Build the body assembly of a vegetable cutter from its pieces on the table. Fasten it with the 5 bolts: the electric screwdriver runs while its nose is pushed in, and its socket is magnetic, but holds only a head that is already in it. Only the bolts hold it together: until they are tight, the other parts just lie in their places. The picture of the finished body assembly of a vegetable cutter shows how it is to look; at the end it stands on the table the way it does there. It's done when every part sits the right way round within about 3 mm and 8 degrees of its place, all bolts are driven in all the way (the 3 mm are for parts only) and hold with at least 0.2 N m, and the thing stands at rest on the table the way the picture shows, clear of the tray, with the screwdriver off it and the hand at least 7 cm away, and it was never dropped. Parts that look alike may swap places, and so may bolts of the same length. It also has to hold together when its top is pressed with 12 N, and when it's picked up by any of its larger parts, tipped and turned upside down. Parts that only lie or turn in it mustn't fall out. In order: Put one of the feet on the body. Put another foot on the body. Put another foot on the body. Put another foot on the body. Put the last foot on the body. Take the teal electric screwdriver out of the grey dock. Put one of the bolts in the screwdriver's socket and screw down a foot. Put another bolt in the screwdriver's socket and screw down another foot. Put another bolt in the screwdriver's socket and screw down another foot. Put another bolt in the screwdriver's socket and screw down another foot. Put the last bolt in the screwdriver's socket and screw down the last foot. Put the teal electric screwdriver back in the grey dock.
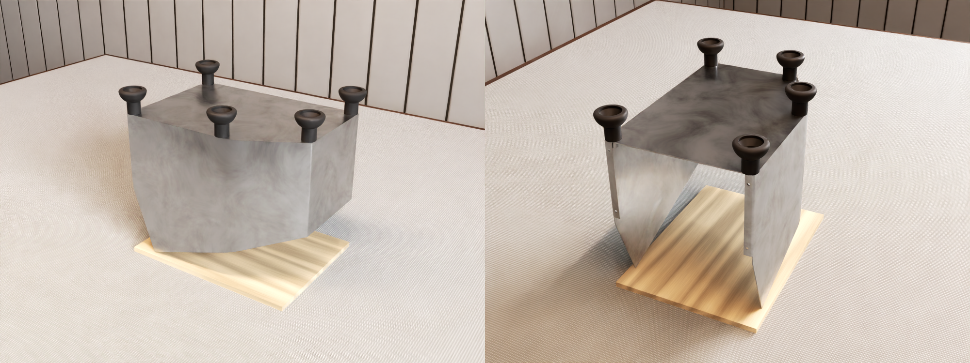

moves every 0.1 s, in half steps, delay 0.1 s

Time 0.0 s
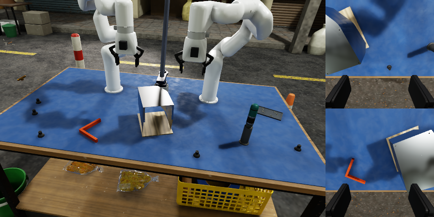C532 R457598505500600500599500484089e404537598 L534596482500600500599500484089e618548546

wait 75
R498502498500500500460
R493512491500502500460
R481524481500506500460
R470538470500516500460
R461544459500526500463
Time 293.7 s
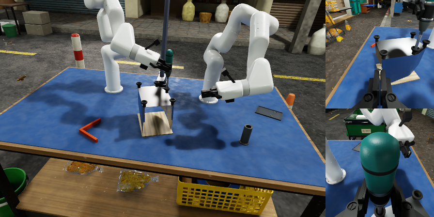C532 R507597501593534485484500401034e413536598 L548614467402521502502500600002e610542554

hold
hold
hold
hold
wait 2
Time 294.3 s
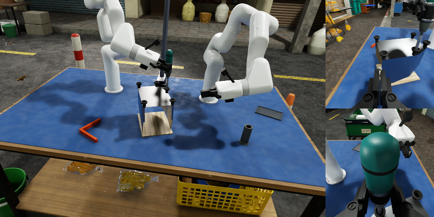C532 R507597501593534485484500401034e413536598 L548614466402521502502500600002e610542554

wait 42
R500498500
R500492500
R500488500
R500482500
R500476500
R500472498
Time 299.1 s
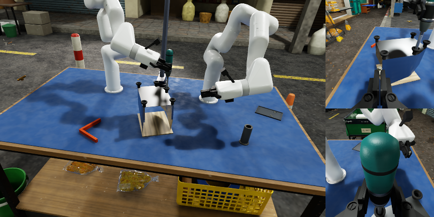C532 R507596501593535485484500401034e412536598 L548614466402521502502500600002e610542554

R498476498
R500480500
R502472498
R506464494
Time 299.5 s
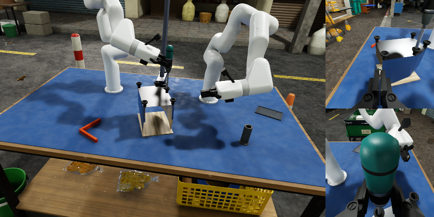C532 R507591501593534485484500401034e411536600 L548614466402521502502500600002e610542554

R517456487
R530452476
R543454465500500498500
R550452454
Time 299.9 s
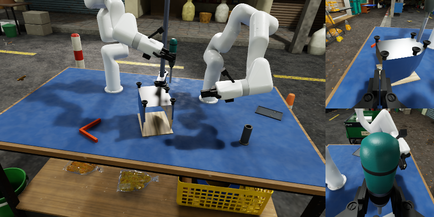C532 R512582496593534485484500401034e413536598 L548614466402521502502500600002e610542554

R558458448
R567462441
R571466437498500498500
R571468433
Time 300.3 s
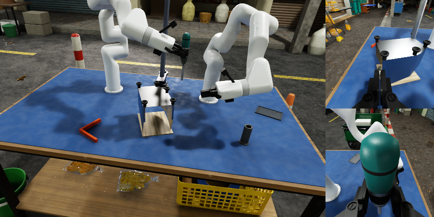C532 R526573484593534486485500401034e421535586 L548614466402521502501500600002e610542554

R569476433
R569486439
R552498450498502496500
R535506466
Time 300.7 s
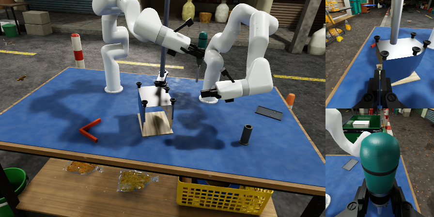C532 R541569470593533486485500401034e431539570 L548614466402521502501500600002e610542554

R520510479
R511512491
R504510498
R500508500
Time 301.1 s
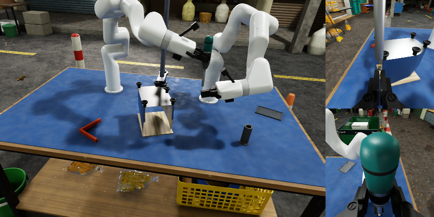C532 R545572466594532485484500401034e435542565 L548614466402521502502500600002e610542554

R498506500
R500506500
hold
hold
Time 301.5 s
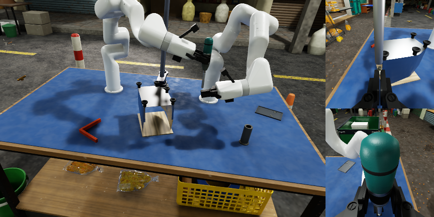C532 R545573466594532485484500401034e435542564 L548614466402521502502500600002e610542554

hold
R498498500
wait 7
R500504500
R500510500
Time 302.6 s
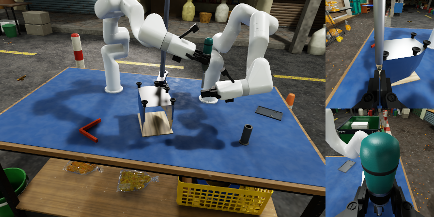C532 R545573467594532485484500401034e435542564 L548614466402521502502500600002e610542554

R500514500 L500498500
R500510500
R500506500
R500506500
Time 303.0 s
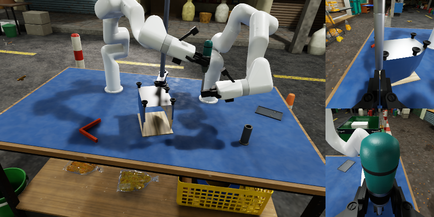C532 R545576466594532485484500401034e435542564 L548614466402521502501500600002e610542555

R500506500
R500506500
R500506502
hold
R498504502
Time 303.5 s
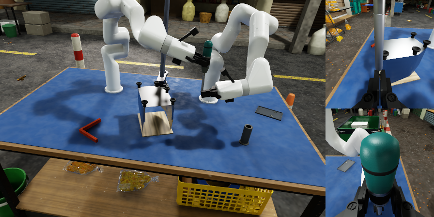C532 R545576467594532485484499401034e435542564 L548614467402522502501500600002e610542554

R496502500
R498502496 L500496498
R502502496
R504502498
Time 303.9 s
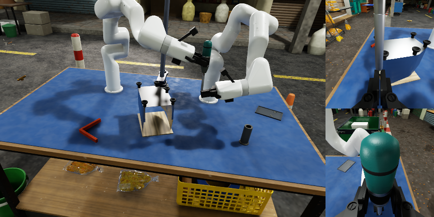C532 R544576467594531485484500401034e435542564 L548614466402522502501500600002e610542554

R502500502
hold
hold
hold
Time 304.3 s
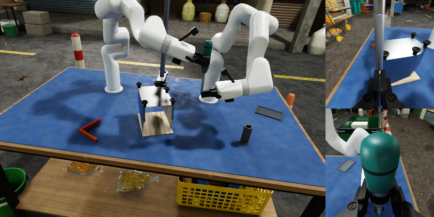C532 R545576467594532485484499401034e435542564 L548614466402521502502500600002e610542554

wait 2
Re492500493
R500500500502500500500
hold
R500498500
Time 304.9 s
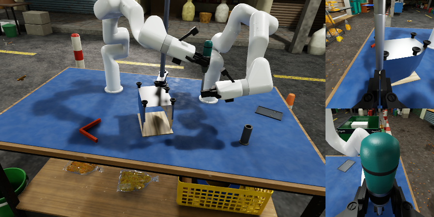C532 R545576466594532485484500401034e434542563 L548614466402521502502500600002e610542554

hold
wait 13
L502500498500508502500
R500500500 L502500496500516502500
L504500498500520500500
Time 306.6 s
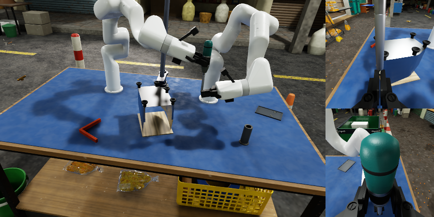C532 R545576466594532485484500401034e434542563 L548614466402521504504500600002e611543553

L500498500500520500500
L500498500500520500500
L498500500500522500500
L498500498500520500500
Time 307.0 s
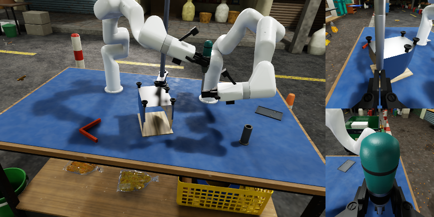C532 R545576467594532485484500401034e434542563 L548614466404521519519500598002e619548547

R498500500 L498500496500520500500e513526461
L500500496500522500500
L500500496500522500500
R500500500 L502502498500520500500
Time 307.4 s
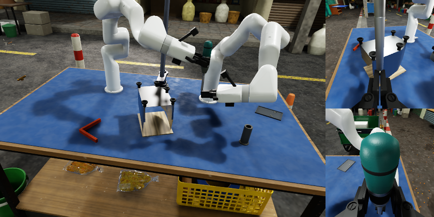C532 R544576467593532485484500401034e434542563 L548614465408521534534500594002e622554538

L502500500500520500500
L500500500500520500500
R498500500 L496500500500520500500
L496500498502520500500
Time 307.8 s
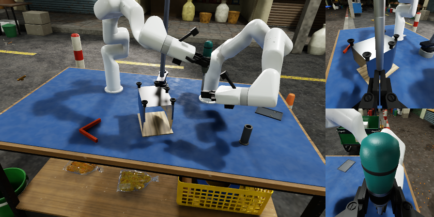C532 R545576467594532485484500401034e434542563 L548614465414521547548500588002e624560531

L498500498500520500500e491524461
R500502500 L500500498500514500500
hold
hold
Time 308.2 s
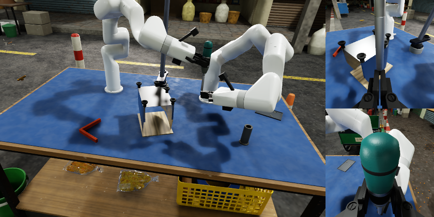C532 R545576467593532485484500401034e434542563 L548614465422521559560500580002e623565523

R500502500
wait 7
R500500500
hold
hold
hold
hold
hold
R500498500
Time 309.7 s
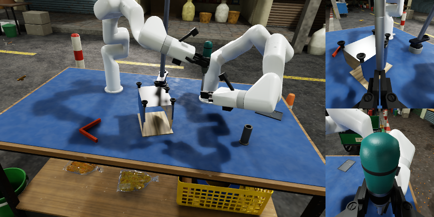C532 R545577467594532485484500401034e434542563 L548614465422521559560499580002e623565523

hold
R500500500 L500500500500500500514
L500500500500500500505
hold
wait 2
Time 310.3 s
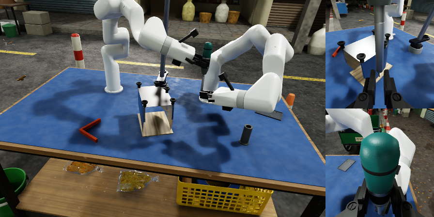C532 R545578467593532485484500401034e435543563 L548614465422521559560500580011e623565523

hold
R500496500
L502502498
R500496500 L506502496
R500496500 L509502493
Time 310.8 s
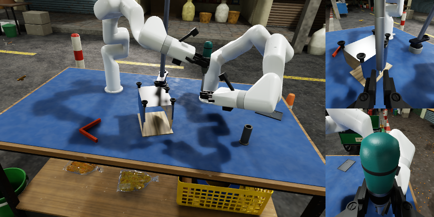C532 R545577467593532485484500401034e435542563 L548614464422521559560499580011e623565523

R500494500 L509502493
L508502495
R500496500 L506502494
hold
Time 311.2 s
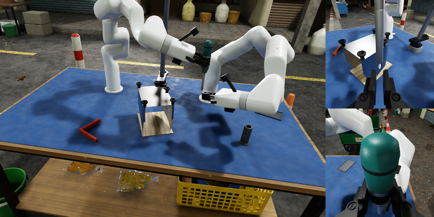C532 R545576467593532485484500401034e434542563 L550615463422521559560499580011e624567522

hold
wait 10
R500496500 L502500500500500500503
R498490502 L513502493500500500503
R494480502 L529506484498500498497
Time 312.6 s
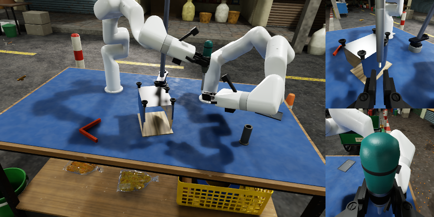C532 R545576467593532485484500401034e434542563 L550615463422521559560499580012e624567522

R480474500 L556514480497500490500e500506496
R462472497 L575518484496500480500
R442476496 L592522499492498471500
R432484497 L601526518491498465500e497466536
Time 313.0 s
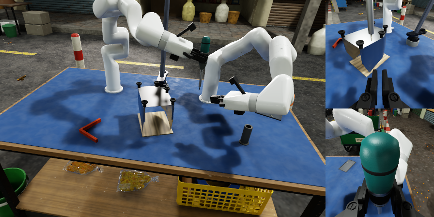C532 R540571467593532485484500401034e432541566 L561617459424528558560497580007e624568521

R426494496 L604524528489498463500
R422498494 L602522536489500463500e486452549
R422500496 L605522542489498465500
R422506496 L597516545491498465500e474448554
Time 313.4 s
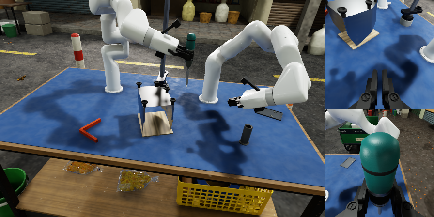C532 R525569466593532485484500401034e427538571 L584623465433552553556488582007e624559531

R420512498 L601518550489496465500
R418514496 L595518549489496465500
R418516496 L596520555489494465500e446450554
R424520494 L586518555486496467500
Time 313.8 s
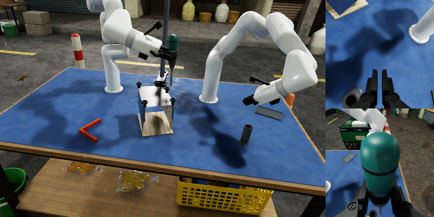C532 R507572465593532484484500401034e422537576 L606627475447571546549481585007e618549543

R422524496 L590520559487494465500
R426528496 L586522561488494467500
R432534497 L588522561486494467500
R440540498 L590524561484494467500
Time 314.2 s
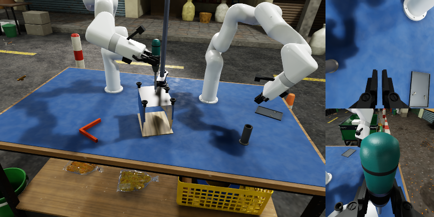C532 R490577465593532485484500401034e420536577 L625631488465586537540478589007e602539553

R454544499 L592526561484494467500
R474542498 L586526559484494469500e422492498
R490534499 L588528563482492467500
R494528500 L588530563482492467500
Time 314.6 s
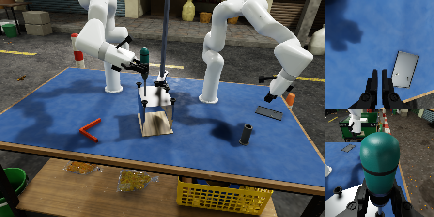C532 R481586464594532485484500401034e419537576 L645637501485595526530480593007e585536555

R500518500 L584536562482492467500
R504514500 L583544564480490466500
R504510500 L580548558478492466500
R502506500 L574552554478492466500
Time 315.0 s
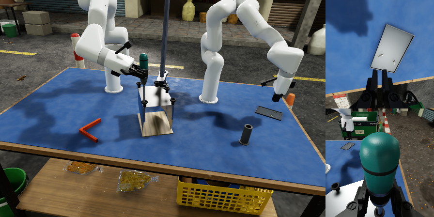C532 R480591464593532485484500401034e419537574 L664645515507599513520486597007e578536554

R500504500 L563560547480492468500
R500502500 L549566540482492473500
R500504500 L529560520486496479500
L512546505491498487500
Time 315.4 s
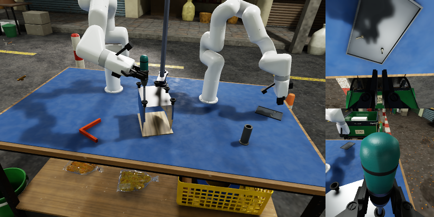C532 R480592464593532485484500401034e419537574 L678657527528596501512496599007e589536558

L502534498494500496500
L502524502
L500518500
L502510498
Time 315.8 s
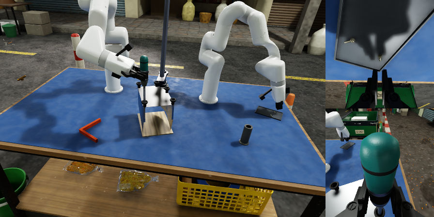C532 R480593464593532485484500401034e419537573 L680665528533594497511499599007e601538566

L500508500
L500504500
hold
hold
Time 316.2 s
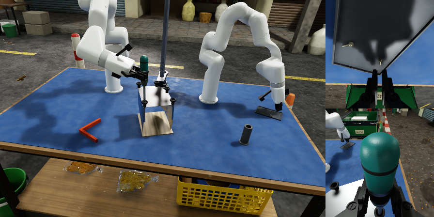C532 R480593464593532485484500401034e419537573 L680667528533594497511500599007e603539567

hold
hold
hold
hold
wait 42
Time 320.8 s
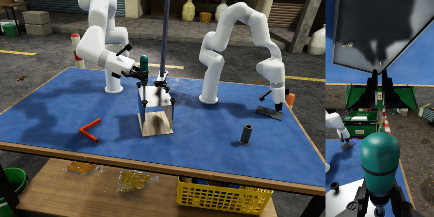C532 R480593464593532485484500401034e419537573 L680667528533594497511500599007e603539567

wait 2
R500500500 L500502500
L500508500
R500502502 L500514500
R500502502 L500516502
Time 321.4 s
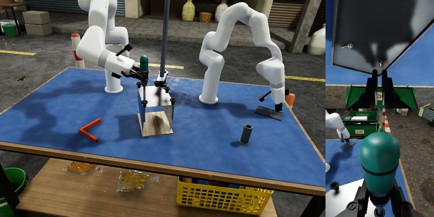C532 R480593464593532485484500401034e419537573 L680668528533594497511500599007e604539567

R500502500 L498514500
L500510500
R498502498 L500506498
L498506500
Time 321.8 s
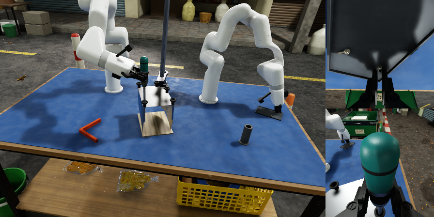C532 R480594464593532485484500401034e419537573 L680671528533594497511500599007e608540568

R498498498 L500504500
L500504502
R502498500 L500504502500500500493
hold
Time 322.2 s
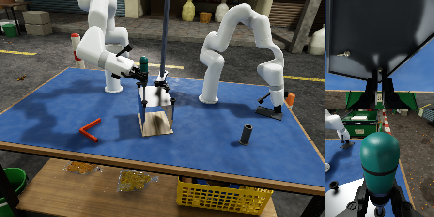C532 R480594464593532485484500401034e419537573 L680671528533594497511500599007e609541569

R502500504
hold
R496498502
R496498498
